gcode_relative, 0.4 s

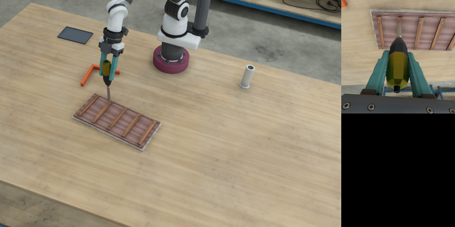R 376 -144 941, 30 -7 -95, 22 97 0, 33. Camera 1196 291 1781, -65 -14 -75, -31 95 9

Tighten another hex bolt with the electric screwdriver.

G91 G1 X0.7 Y0.6 Z-7.0 A0.0 B0.0 C0.0 S23.3
